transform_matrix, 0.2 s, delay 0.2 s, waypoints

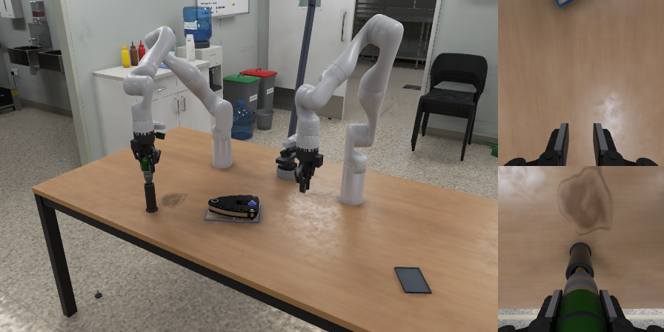R 565 -308 191, 0 0 -100, 0 100 0, 35. L 380 260 191, 0 0 -100, -100 0 0, 24. Camera 1561 783 844, -77 -49 -42, -54 84 0
right matrix: -1.000 0.005 0.002 0.565 0.005 1.000 -0.004 -0.308 -0.002 -0.004 -1.000 0.191; gripper: 0.035
left matrix: -0.002 -1.000 -0.003 0.380 -1.000 0.002 -0.002 0.260 0.002 0.003 -1.000 0.191; gripper: 0.024

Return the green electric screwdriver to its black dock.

right matrix: -1.000 0.004 0.001 0.565 0.004 1.000 0.002 -0.308 -0.001 0.002 -1.000 0.177; gripper: 0.000
left matrix: -0.002 -1.000 -0.004 0.380 -1.000 0.002 -0.010 0.260 0.010 0.004 -1.000 0.191
